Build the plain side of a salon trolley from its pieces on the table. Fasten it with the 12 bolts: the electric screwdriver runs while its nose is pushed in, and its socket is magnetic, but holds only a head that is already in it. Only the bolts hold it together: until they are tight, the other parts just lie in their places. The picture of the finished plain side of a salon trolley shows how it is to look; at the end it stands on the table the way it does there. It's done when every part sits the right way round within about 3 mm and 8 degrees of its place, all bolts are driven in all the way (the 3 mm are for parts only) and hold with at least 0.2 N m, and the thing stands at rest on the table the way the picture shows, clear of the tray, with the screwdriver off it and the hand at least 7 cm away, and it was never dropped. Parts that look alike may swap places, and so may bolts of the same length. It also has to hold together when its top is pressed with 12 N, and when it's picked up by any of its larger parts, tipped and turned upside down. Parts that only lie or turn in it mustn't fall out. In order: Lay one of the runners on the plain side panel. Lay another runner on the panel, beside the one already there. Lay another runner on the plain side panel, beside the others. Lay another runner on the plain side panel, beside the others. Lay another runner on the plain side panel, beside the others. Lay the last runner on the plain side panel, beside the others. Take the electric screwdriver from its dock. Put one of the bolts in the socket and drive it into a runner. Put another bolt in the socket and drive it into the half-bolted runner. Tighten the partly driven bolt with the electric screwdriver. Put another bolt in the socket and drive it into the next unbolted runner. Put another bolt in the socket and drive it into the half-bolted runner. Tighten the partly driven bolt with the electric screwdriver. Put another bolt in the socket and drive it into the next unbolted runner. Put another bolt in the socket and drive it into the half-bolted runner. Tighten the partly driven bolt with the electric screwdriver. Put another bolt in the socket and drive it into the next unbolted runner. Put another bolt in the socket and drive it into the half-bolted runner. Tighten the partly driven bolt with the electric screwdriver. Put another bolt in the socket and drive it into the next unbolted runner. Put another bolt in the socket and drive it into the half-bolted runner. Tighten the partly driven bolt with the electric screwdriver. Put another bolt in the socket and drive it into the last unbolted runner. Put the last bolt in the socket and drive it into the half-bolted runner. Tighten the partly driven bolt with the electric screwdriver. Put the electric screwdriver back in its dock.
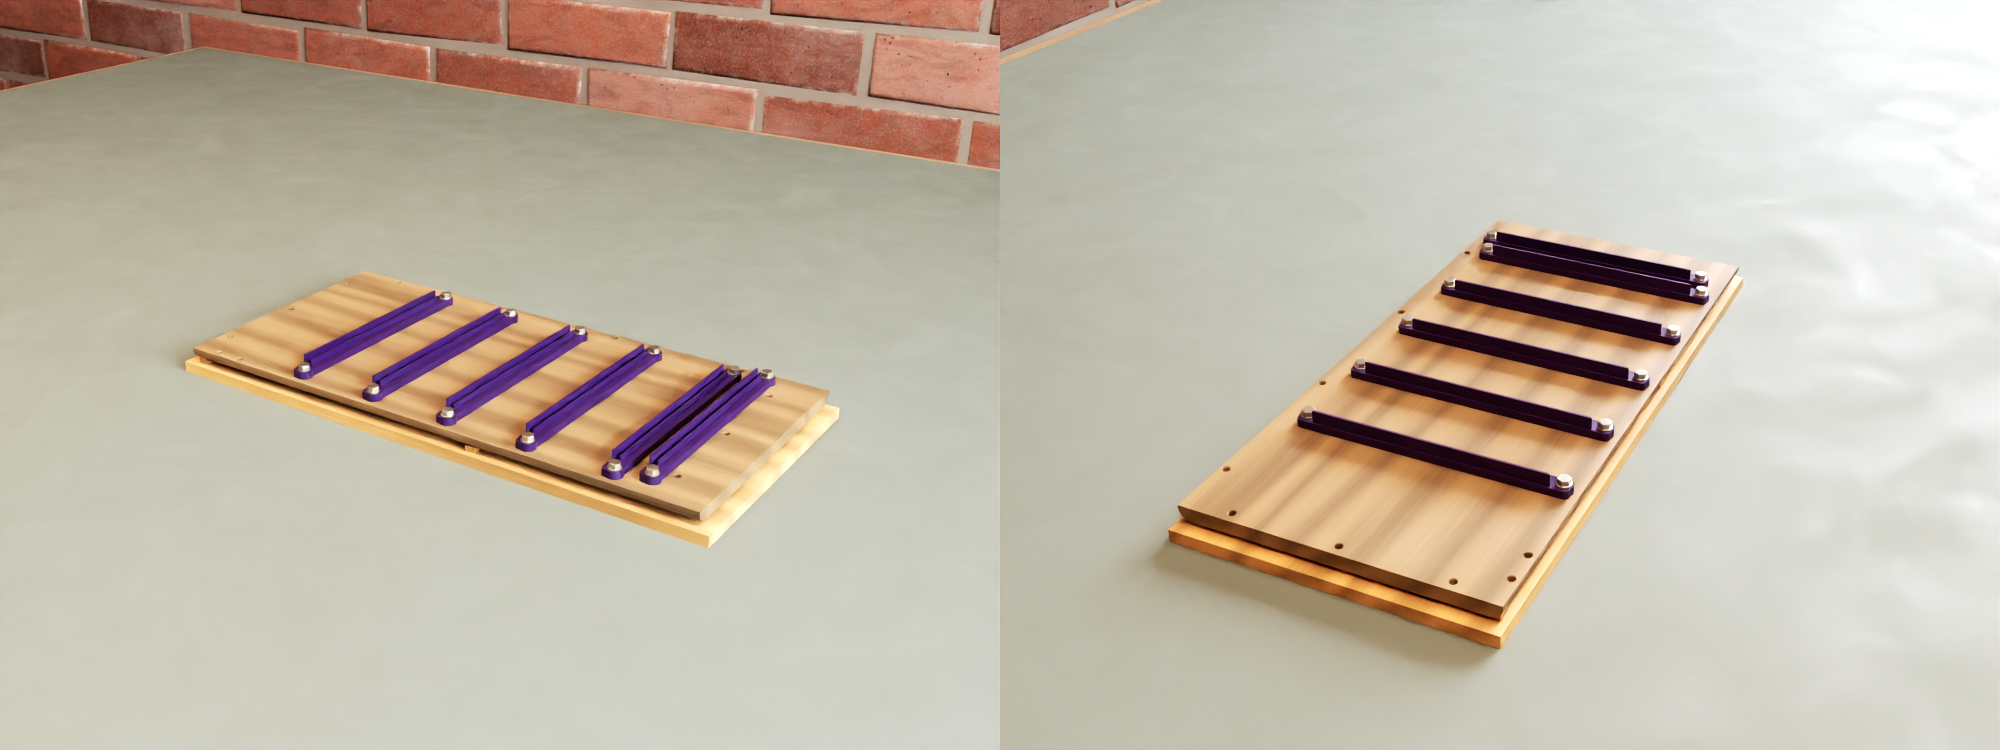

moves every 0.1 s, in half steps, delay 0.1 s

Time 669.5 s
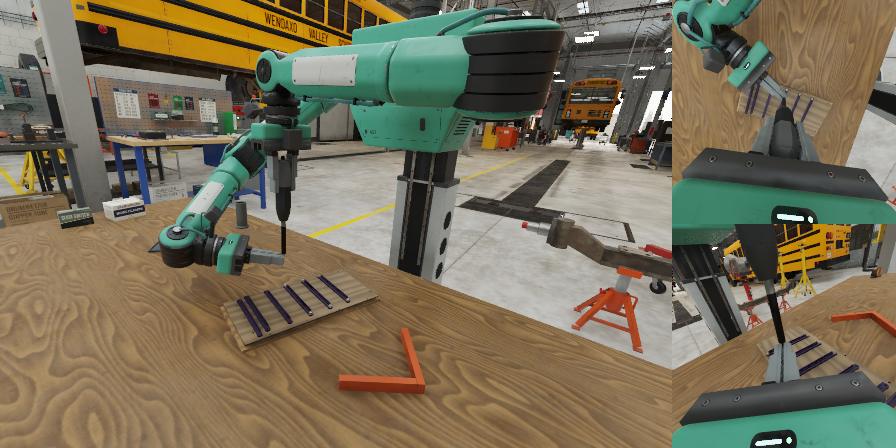C520 R473577403598516513513500401001e432533482 L473538403499600500577501563030e548487347

L503494501497568499500
L503494501498566501500
L504496500500562500500
L504496500500542500500
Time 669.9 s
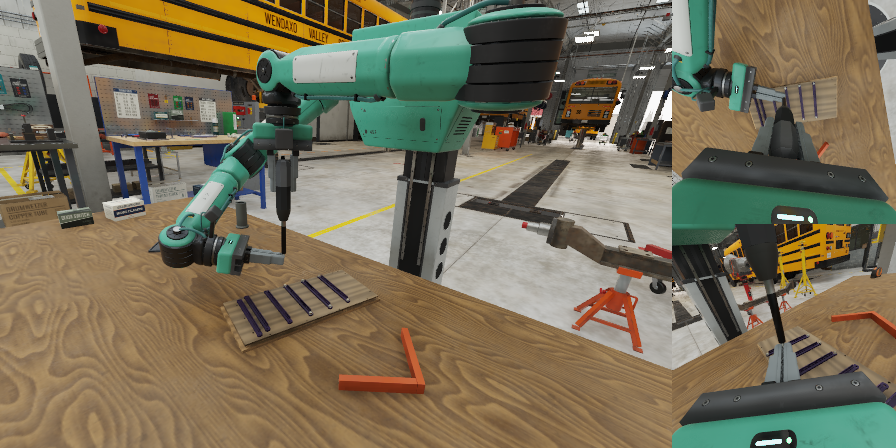C520 R473577403598516513513500401001e432533481 L473538403499600500599501517030e548484347

L503496501499510498500
L503496501497484499500
L503498501498472501500
L503498501500476500500
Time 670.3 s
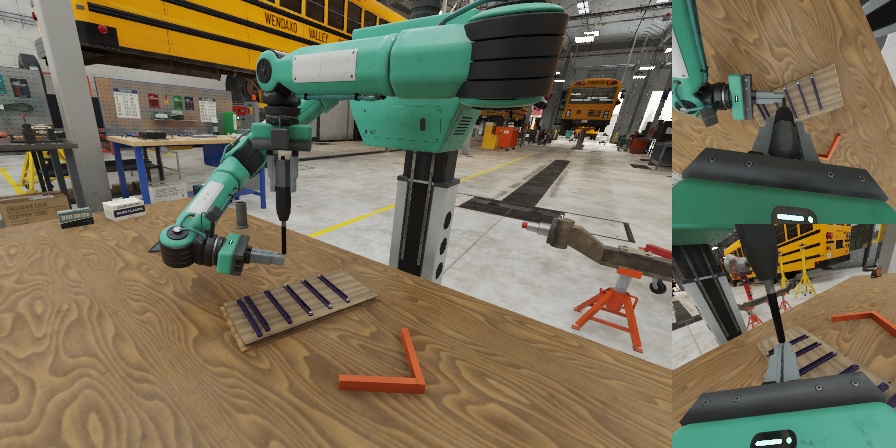C520 R473577403598516513513500401001e432533481 L473538403499600500600501507030e548484347

hold
L503496501
hold
hold
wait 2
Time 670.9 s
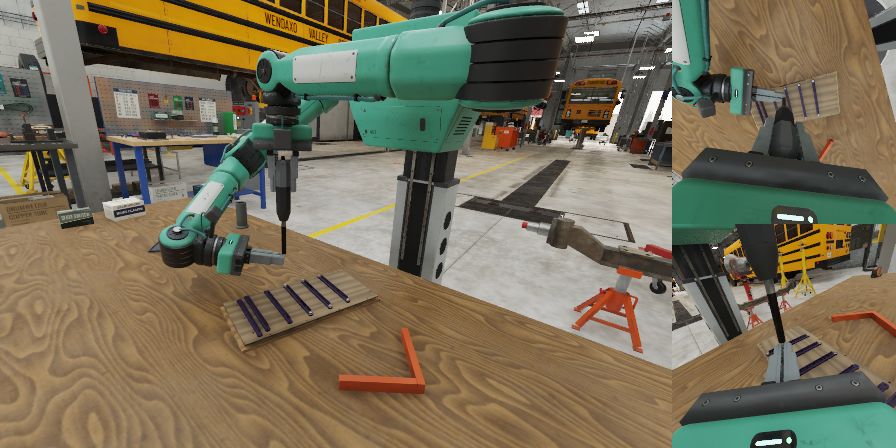C520 R473577403598517513513500401002e432533481 L473538403499600500599501515030e547484347

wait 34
R503500501500500500514
hold
R503498501
hold
hold
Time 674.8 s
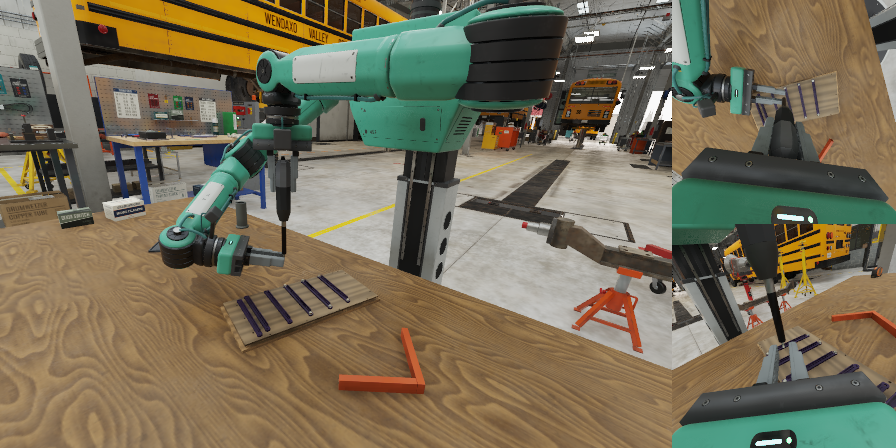C520 R473578403598516513513500401016e432533481 L473538403500600500599500515030e547484347

hold
R496496500
R479494499
R467498491499500507500 L505500496500496500500
R465510479496500524500e488470470 L507506481500492500500
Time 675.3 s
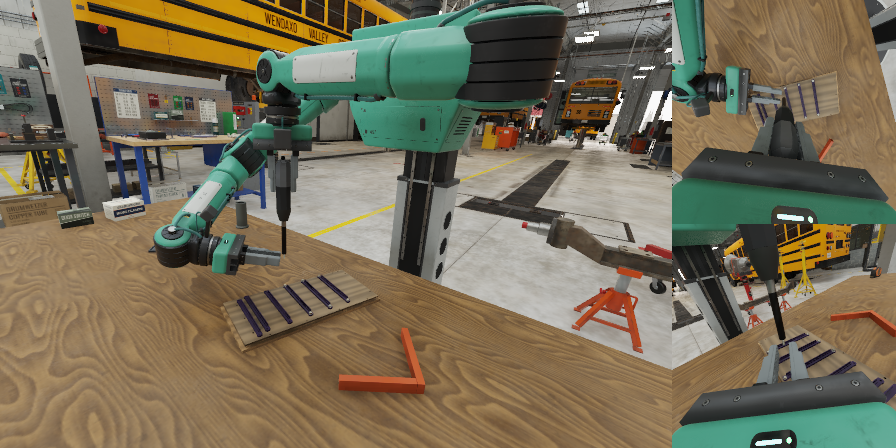C520 R470577402598517513513500401016e432532481 L473539403500600500599500515030e547484347

R473524471494500538500 L511514464500486500500
R485532465492500548500 L518520445500476500500
R499538465492500553495 L521526432498470501500
R501536466492500553500 L522532425498468501500
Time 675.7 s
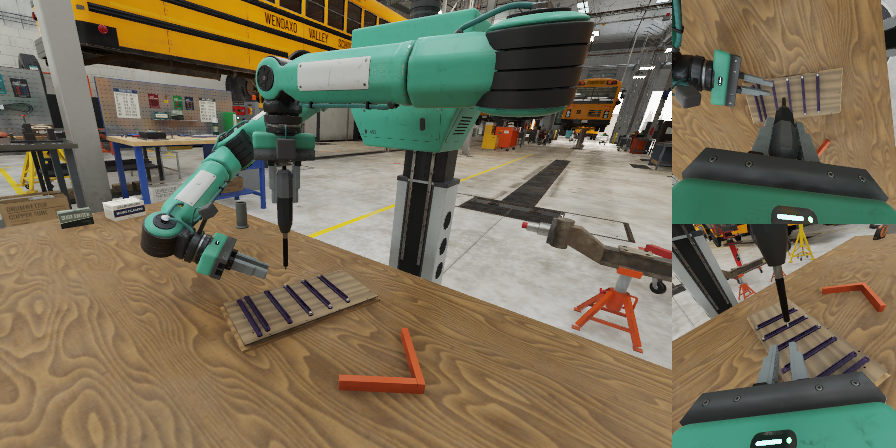C520 R464583396588546512514500401016e429526476 L475543394500600500596500529030e553486344

R500536471493500546500 L522534425500470500500
R499536480495500531500 L520532431500472500500
R499534489497502517500 L516528441500474500500
R500528496499502507500 L511518464500482500500
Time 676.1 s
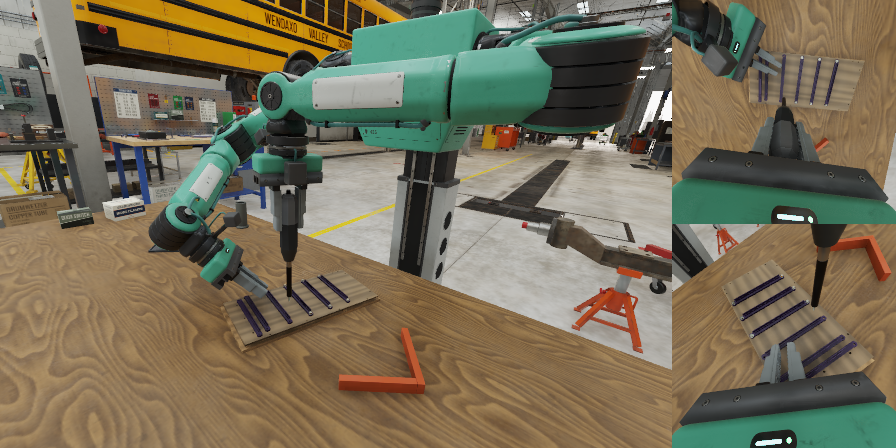C520 R464593390571570509513500401011e428522473 L480552376500600500586500552030e565490340

R502518499499500503503 L507508481497490499500
R503506501 L503500492
R502500504500500500495 L502496499500500500500
hold
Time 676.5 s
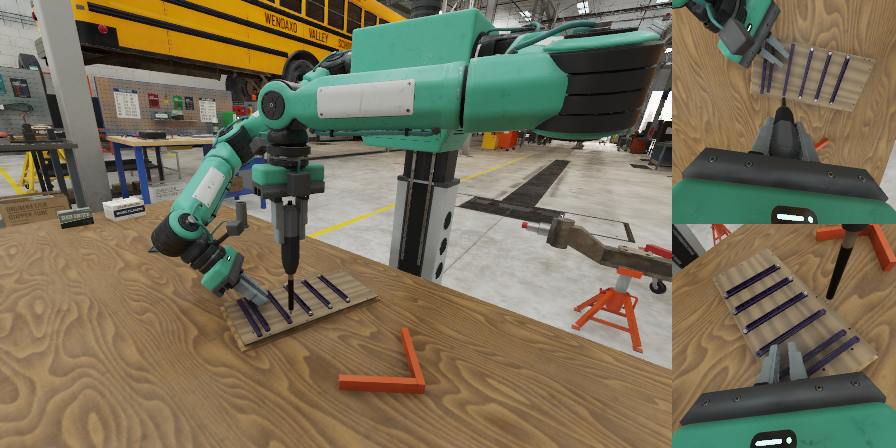C520 R464595389570571509513500401013e429523472 L480553373500600499583500555030e566491339

hold
hold
hold
hold
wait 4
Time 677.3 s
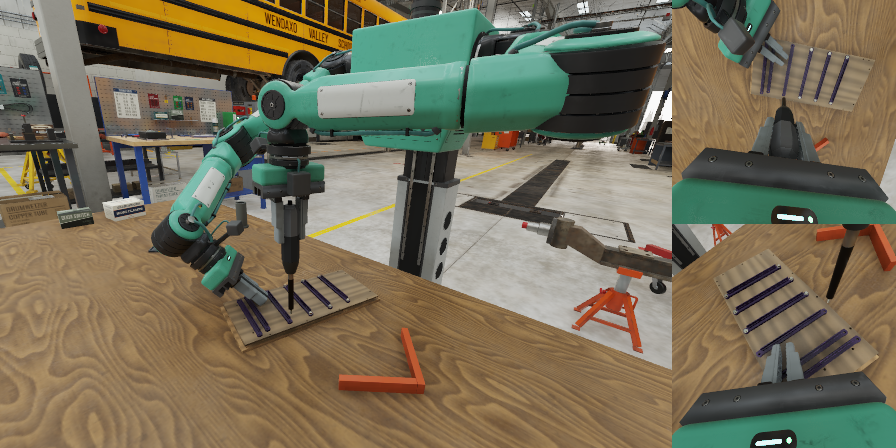C520 R464595390570571510514500401008e429523472 L480553373500600499583500555030e567491339

hold
hold
hold
hold
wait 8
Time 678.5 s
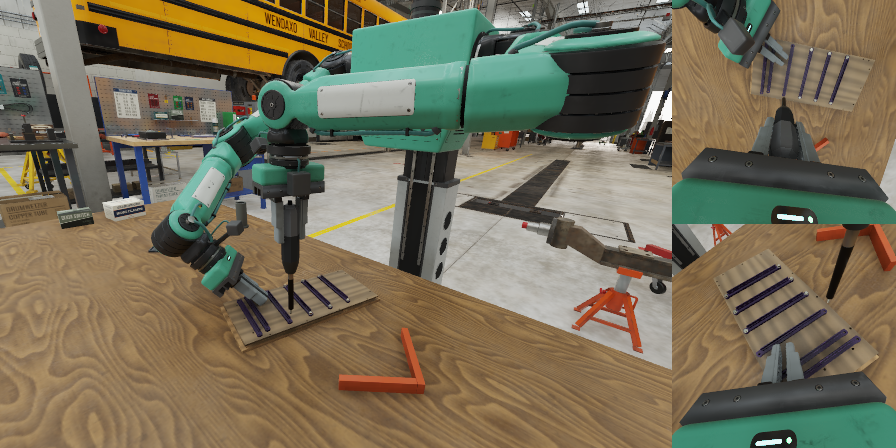C520 R464595390570571510514500401008e429523472 L480553373500600499583500555030e567491339

hold
hold
hold
hold
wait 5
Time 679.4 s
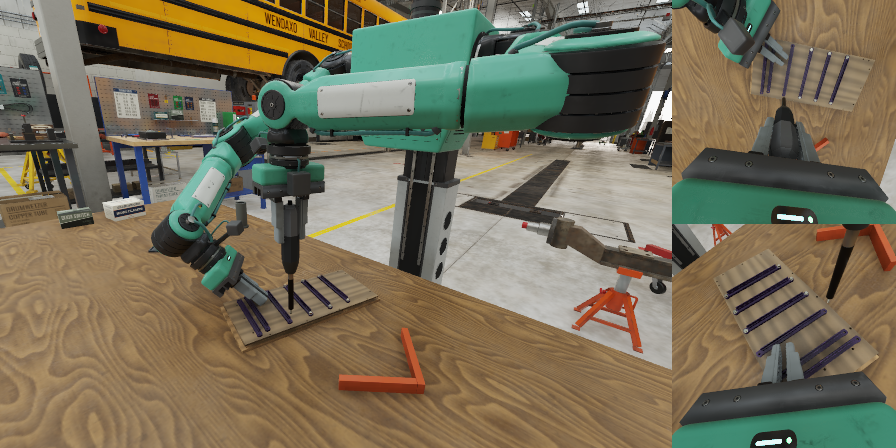C520 R464595390570571510514500401008e429523472 L480553373500600499583500555030e567491339

hold
L501498502
L501502502
L501504502
L499504503
L499504503
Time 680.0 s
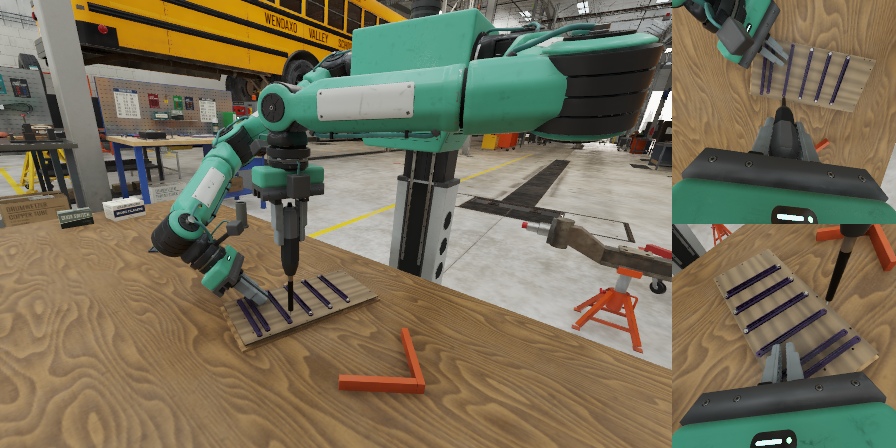C520 R464595390570571510514500401008e429523472 L480554373500600499583500555030e566491339

L501506502
L501506502
L501506502
L501504502
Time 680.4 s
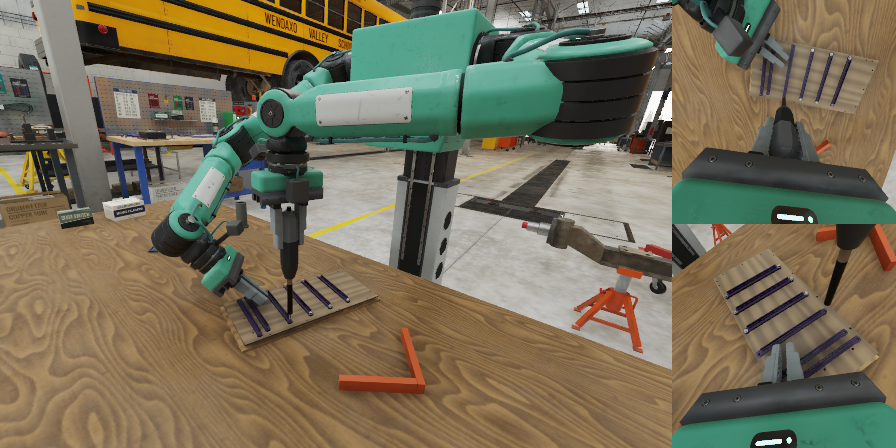C520 R464595390570571510514500401008e429523472 L480556374500600499583500555030e566492340

L503504501
L501504502
L501502502
R501498502 L501496502
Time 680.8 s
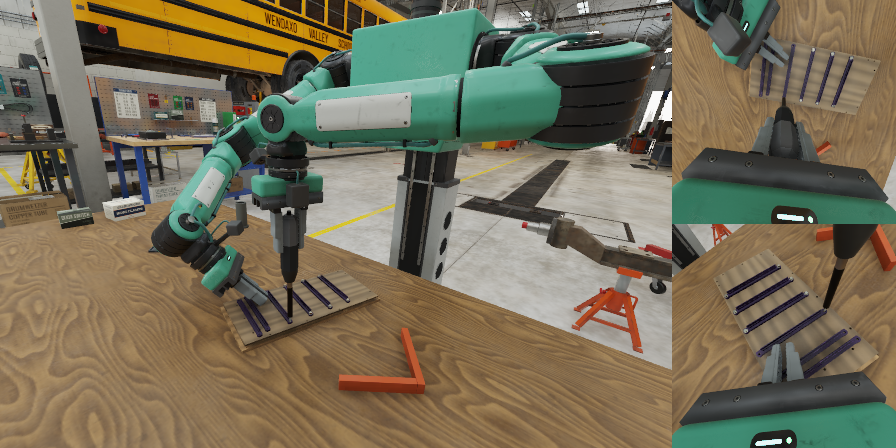C520 R464595390570571510514500401008e429523472 L480558374500600499583500555030e566493340

hold
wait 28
L501498502
hold
L499498503
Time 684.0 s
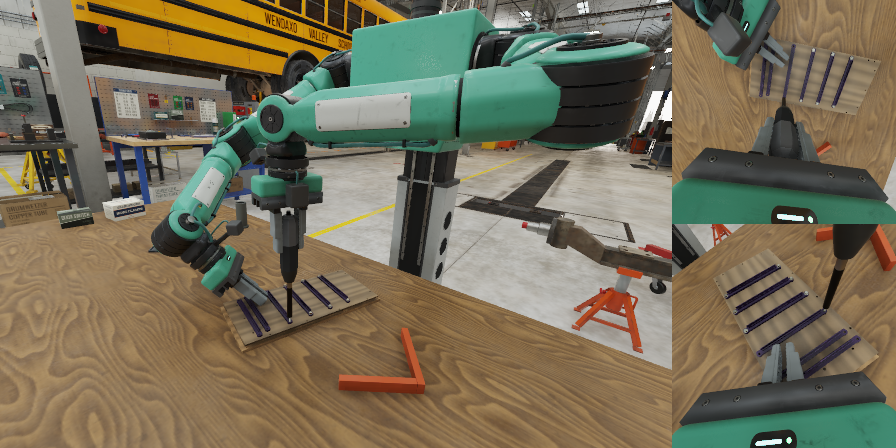C520 R464595390570571509513500401007e429523472 L480558374500600499583500555030e566493340

hold
L499496503
hold
L499496503
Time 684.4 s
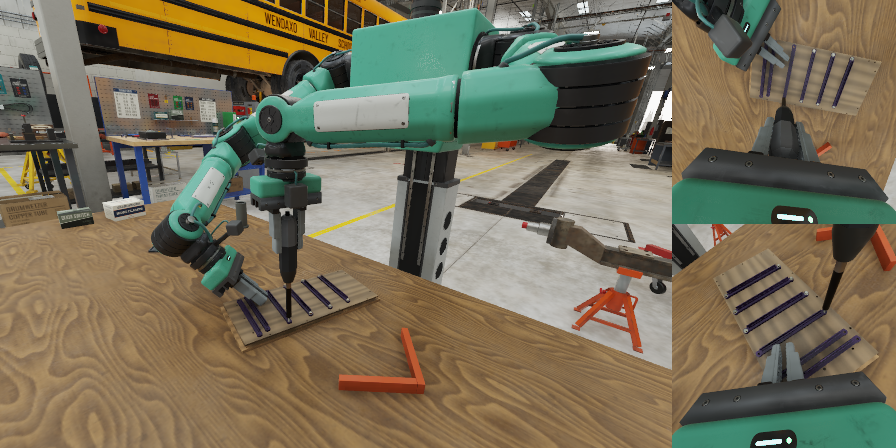C520 R464595390570571509513500401007e429523472 L479558374500600499583500555030e565493340

hold
hold
L504498500
hold
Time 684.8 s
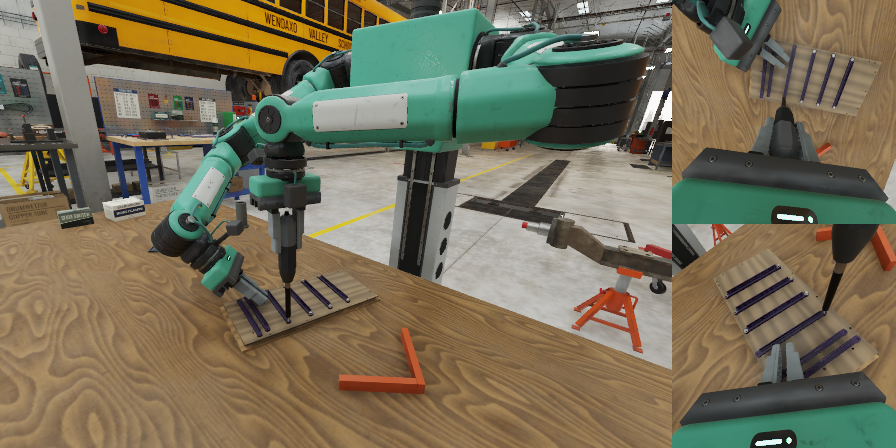C520 R464595390570571509513500401007e429523472 L479558374500600499583500555030e565493340

L505498502
L505500502
hold
L503500501
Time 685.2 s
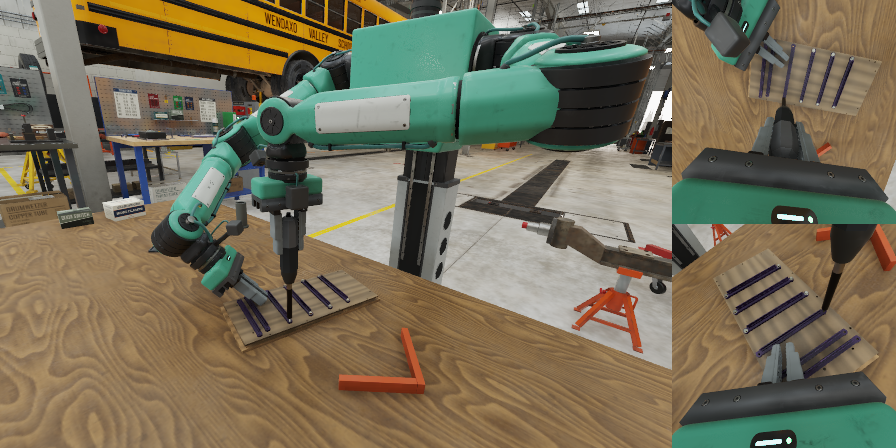C520 R464595390570571509513500401008e429523472 L480559374500600499583500555030e566494340

L503500501
L503500501
L503500501
L503500501
hold
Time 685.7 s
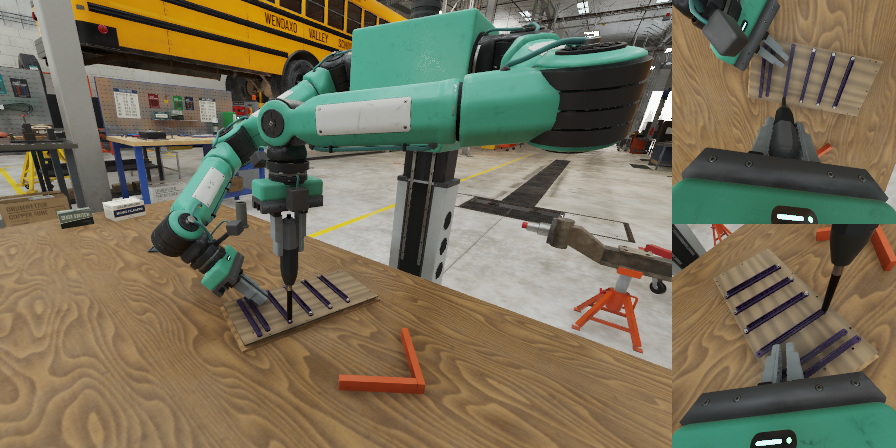C520 R464595390570571509513500401007e429523472 L480560374500600499583500555030e566494340

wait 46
R503502501 L501502502
R502504499 L500504500
L502508499
L502510499
